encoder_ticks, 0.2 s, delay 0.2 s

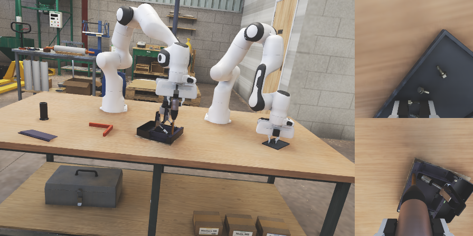R joints 52 21 -11 109 5 50 39, 532 53 212, 1 0 -100, -1 -100 0, 37. L joints -47 23 5 149 -14 8 -39, 387 629 15, 0 0 -100, 19 98 0, 12. Camera 1781 46 527, -95 2 -30, -1 99 10
2635,2288,1922,3288,2103,2615,2493,37,1509,2315,2103,3738,1884,2142,1600,12

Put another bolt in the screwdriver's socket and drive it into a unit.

2635,2289,1922,3287,2103,2617,2493,27,1500,2319,2106,3729,1886,2148,1591,9
